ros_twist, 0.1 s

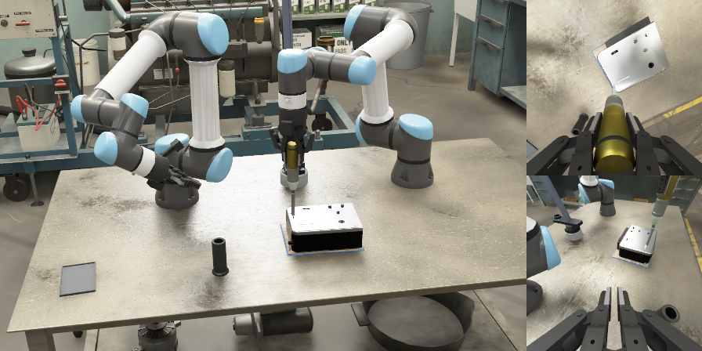R 411 -368 228, -28 77 -57, 94 34 0, 8. L 446 -81 301, 1 0 -100, 50 86 1, 37. Camera 2127 -376 1045, -90 11 -43, 14 99 -3

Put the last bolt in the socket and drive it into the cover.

right_twist: {linear: {x: 0.000, y: 0.000, z: 0.000}, angular: {x: 0.00, y: 0.00, z: 0.00}}
right_gripper: {position: 0.009}
left_twist: {linear: {x: 0.001, y: 0.003, z: -0.053}, angular: {x: 0.00, y: 0.00, z: 0.00}}
left_gripper: {position: 0.027}
